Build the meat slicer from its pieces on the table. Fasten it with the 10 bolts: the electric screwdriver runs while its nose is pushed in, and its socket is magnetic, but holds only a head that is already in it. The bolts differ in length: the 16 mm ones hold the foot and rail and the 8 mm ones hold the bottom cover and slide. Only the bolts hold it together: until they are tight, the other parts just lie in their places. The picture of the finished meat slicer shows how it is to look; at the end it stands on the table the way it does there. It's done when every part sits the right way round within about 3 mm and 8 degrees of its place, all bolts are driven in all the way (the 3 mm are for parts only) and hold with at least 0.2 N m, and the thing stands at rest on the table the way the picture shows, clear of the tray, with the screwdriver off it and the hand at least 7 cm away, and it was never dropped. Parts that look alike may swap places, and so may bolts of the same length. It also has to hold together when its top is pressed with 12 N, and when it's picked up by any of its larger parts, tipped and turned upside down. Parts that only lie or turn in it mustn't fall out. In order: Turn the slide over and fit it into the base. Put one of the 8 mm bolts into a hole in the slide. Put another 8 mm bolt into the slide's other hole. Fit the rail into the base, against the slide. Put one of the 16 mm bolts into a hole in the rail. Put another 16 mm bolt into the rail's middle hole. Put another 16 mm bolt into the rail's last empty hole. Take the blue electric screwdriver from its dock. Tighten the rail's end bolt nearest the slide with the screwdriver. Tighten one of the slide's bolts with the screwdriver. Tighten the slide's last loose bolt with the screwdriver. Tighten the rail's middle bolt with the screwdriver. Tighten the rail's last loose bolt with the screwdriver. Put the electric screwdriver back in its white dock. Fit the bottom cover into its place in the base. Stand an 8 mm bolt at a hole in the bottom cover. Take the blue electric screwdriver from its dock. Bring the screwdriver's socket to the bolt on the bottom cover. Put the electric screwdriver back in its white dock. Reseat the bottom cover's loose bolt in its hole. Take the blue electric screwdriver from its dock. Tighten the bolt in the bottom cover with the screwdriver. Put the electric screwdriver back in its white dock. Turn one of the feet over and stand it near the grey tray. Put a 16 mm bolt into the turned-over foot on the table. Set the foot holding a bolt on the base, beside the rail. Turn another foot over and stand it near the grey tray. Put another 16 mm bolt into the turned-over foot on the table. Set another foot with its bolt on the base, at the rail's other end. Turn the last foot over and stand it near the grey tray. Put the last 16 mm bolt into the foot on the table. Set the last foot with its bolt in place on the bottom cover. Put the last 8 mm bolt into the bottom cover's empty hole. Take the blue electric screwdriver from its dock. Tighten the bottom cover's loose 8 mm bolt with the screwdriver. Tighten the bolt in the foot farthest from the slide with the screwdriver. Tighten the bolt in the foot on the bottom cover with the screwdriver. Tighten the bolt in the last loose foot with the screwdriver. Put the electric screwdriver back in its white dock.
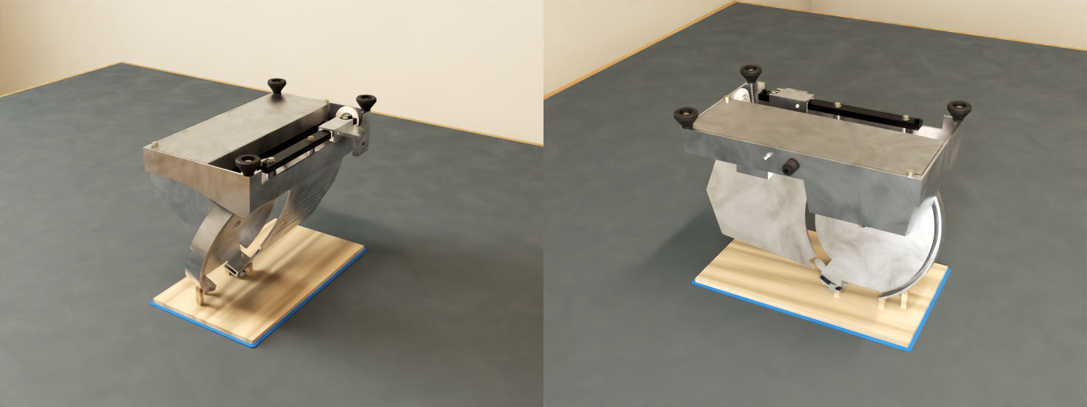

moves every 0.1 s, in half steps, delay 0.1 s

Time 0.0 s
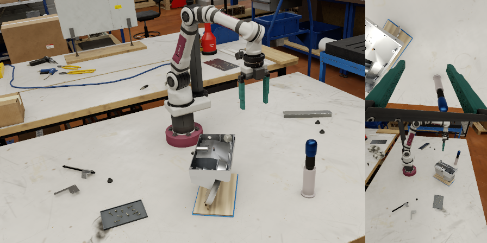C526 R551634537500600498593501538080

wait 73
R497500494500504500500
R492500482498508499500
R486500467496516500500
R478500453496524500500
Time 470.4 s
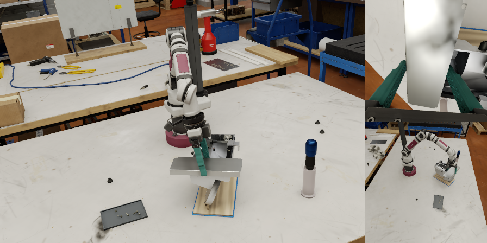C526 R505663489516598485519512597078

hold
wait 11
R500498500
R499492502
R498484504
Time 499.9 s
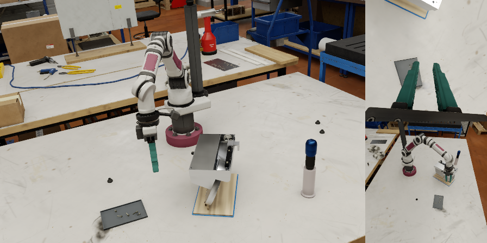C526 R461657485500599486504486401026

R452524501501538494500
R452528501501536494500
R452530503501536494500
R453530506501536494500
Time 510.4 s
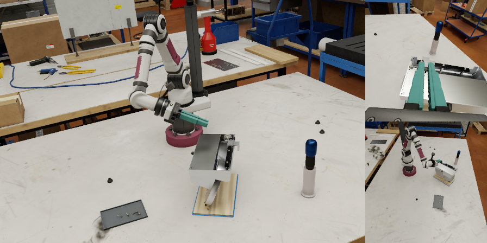C526 R511643529591538485486493401006

R543516533500504468500
R532532525503506474500
R521540516503504481500
R511540509503502490500
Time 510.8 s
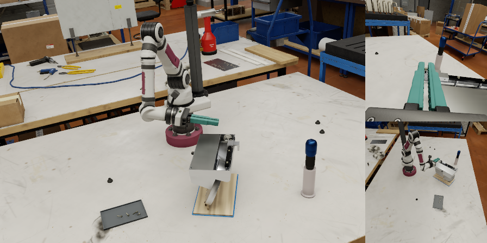C526 R520647535597517482482497402006

R505532503502502496500
R500522500
R498512499
hold
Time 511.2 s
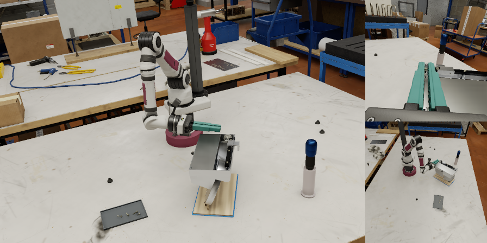C526 R521653536597514481481499402006

hold
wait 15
R498502499
R496504498
R496508498
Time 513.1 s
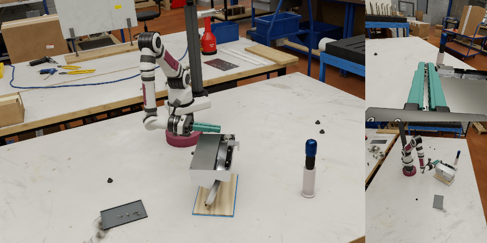C526 R521654536597514481481499402006

R497508496
R497508496
R498506499
R500504500
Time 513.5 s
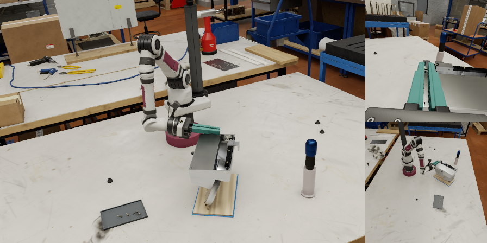C526 R520655535597514481481499402006

hold
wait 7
R500500500
R502498501
R504496502
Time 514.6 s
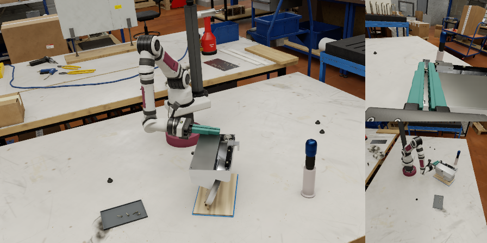C526 R520655535597514481481499402006

hold
R504500502
R504500502
R504502502
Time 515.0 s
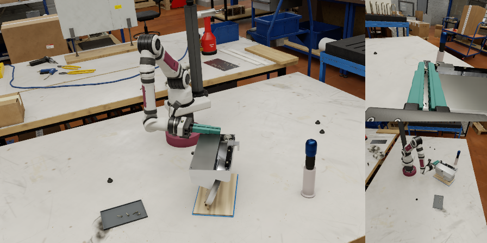C526 R521655535597514481481499402006

R502504501
R500504500
R500504500
hold
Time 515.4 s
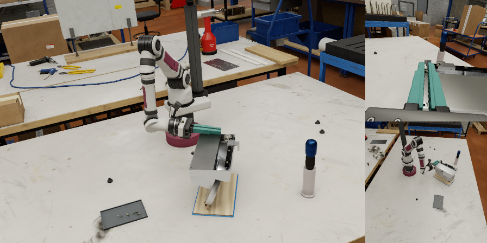C526 R521656536597514481481499402006

R500502500
hold
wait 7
R500502500
hold
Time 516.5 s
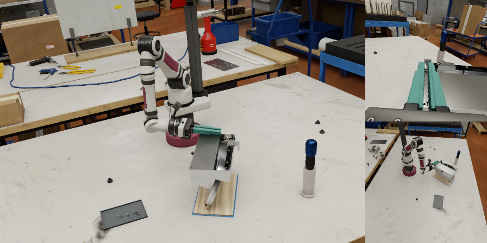C526 R521656536597514481481499402006

R500502500
R500502500
R500502500
hold
hold
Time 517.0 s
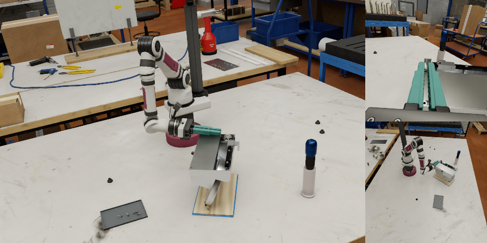C526 R521657536597514481481499402006

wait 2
R500502500502500501514
R500502500502500501513
hold
R500500500
hold
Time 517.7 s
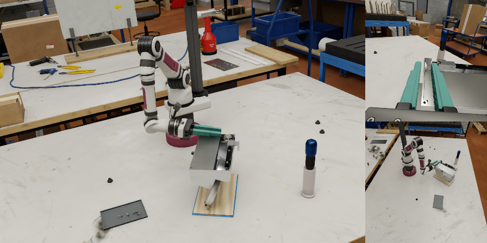C526 R521657536597515481481499402019

hold
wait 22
R500498500
hold
R497494501
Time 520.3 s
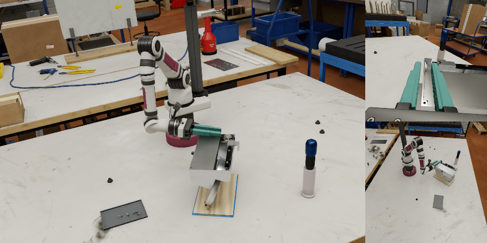C526 R521657536597515481481499402019

R493488501
R493482501499500502500
R494478499498498504500
R501474489495498509500
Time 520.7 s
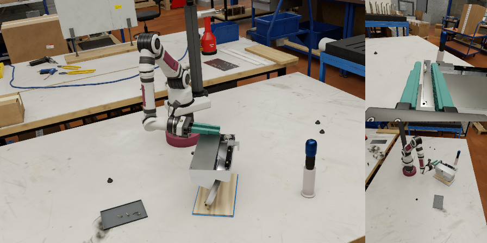C526 R520654536597515481481499402019

R515476476494496515500
R536480460493496521500
R552484447493498526531
R564486437494502527500
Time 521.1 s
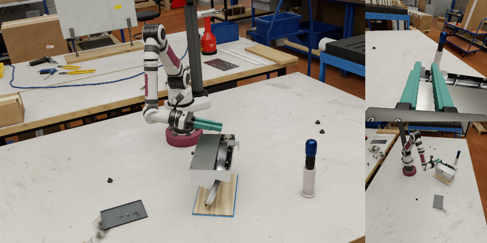C526 R523650531595525483484493402019

R573490435495506525500
R578492438498510520500
R580496442501514514500
R584502451507516513500
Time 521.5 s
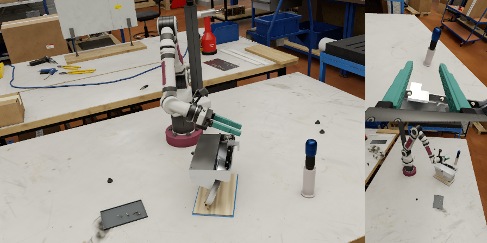C526 R541647516588543479483487402050

R590510461510518510500
R590520470514518508500
R586530477515516506500
R579536482511514504500
